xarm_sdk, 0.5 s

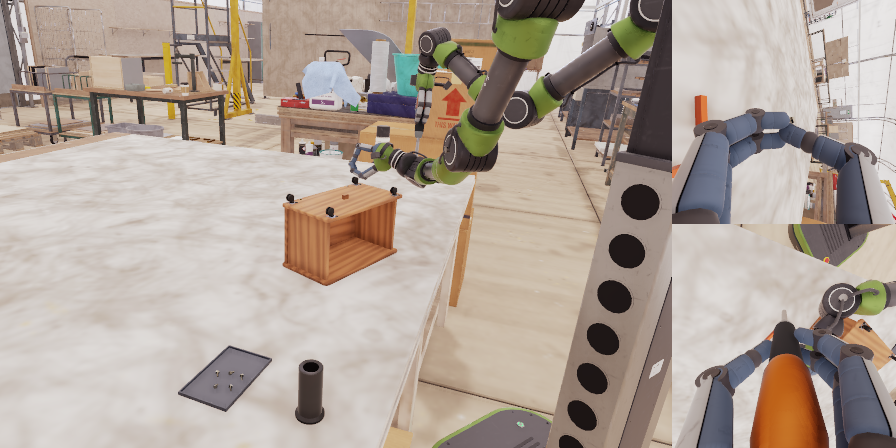R 671 -81 344, -16 19 -97, -83 51 24, 19, tips 0 -18 145, 12 19 146, -12 16 146. L 746 132 199, 76 56 -32, 45 -10 89, 0, tips 0 4 128, 12 -4 130, -12 -5 130. Base. Camera -490 1005 565, 78 -52 -35, -54 -84 4
right.set_servo_cartesian([670.7, -80.8, 343.7, 166.3, 4.7, -122.8])
right.set_gripper_position(125)
right.move_thumb(0.0, -18.1, 144.6)
right.move_index(11.5, 18.8, 146.1)
right.move_middle(-11.5, 16.3, 146.4)
left.set_servo_cartesian([746.1, 131.6, 199.2, 109.9, -19.3, 119.8])
left.set_gripper_position(0)
left.move_thumb(0.0, 4.1, 127.6)
left.move_index(11.5, -3.8, 129.6)
left.move_middle(-11.5, -4.5, 130.0)
base.move(0.0, 0.0, 0.0)

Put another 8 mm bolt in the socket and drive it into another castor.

right.set_servo_cartesian([670.9, -80.7, 344.7, 166.4, 4.6, -122.8])
right.set_gripper_position(27)
right.move_thumb(0.0, 2.1, 136.2)
right.move_index(11.5, 2.7, 140.1)
right.move_middle(-11.5, 0.5, 139.6)
left.set_servo_cartesian([669.4, 49.2, 123.8, 111.2, -38.0, 103.4])
left.set_gripper_position(2)
left.move_thumb(0.0, 4.0, 127.5)
left.move_index(11.5, -3.6, 128.7)
left.move_middle(-11.5, -2.6, 129.1)
base.move(0.0, -0.1, 0.0)
